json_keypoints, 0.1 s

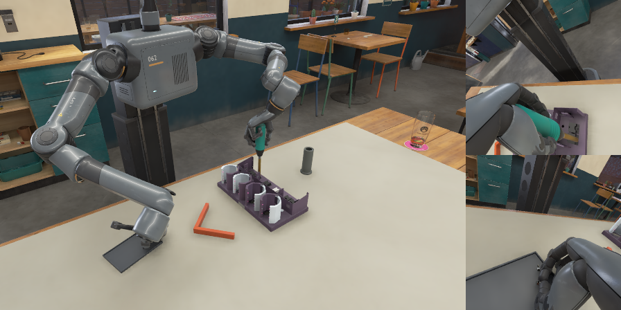R 376 -344 1, -26 -15 -96, -56 83 2, 0, tips 18 38 106, 24 51 108, 6 44 74, -13 41 65. L 437 140 173, 13 -1 -99, 86 50 11, 28, tips 17 -26 123, 26 -70 125, 6 -70 124, -14 -43 56. Base. Camera 1042 -695 731, -57 64 -51, 75 66 -1
{"right": {"points": [406.9, -326.2, 115.8, 381.8, -352.0, 0.9, 370.6, -335.4, 1.3], "thumb": [18.2, 37.6, 106.4], "index": [24.2, 50.5, 108.4], "middle": [5.6, 43.8, 73.5], "ring": [-13.2, 40.7, 65.2]}, "left": {"points": [421.9, 141.2, 292.4, 458.0, 151.9, 176.0, 417.0, 128.1, 170.9], "thumb": [16.9, -25.9, 123.4], "index": [25.7, -70.5, 124.5], "middle": [5.6, -69.7, 124.1], "ring": [-13.6, -42.8, 56.3]}, "base": [0.0, 0.0, 0.000]}

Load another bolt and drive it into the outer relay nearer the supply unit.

{"right": {"points": [406.2, -325.9, 113.0, 380.7, -351.5, -1.9, 369.5, -334.9, -1.3], "thumb": [18.3, 39.6, 106.6], "index": [24.3, 49.2, 107.0], "middle": [5.6, 43.8, 70.6], "ring": [-13.2, 40.7, 62.2]}, "left": {"points": [422.0, 140.8, 293.6, 451.6, 147.8, 176.4, 423.7, 131.7, 172.9], "thumb": [19.8, -51.5, 114.6], "index": [26.7, -57.5, 121.5], "middle": [4.6, -56.7, 119.1], "ring": [-13.4, -42.1, 56.9]}, "base": [0.1, 0.0, 0.000]}
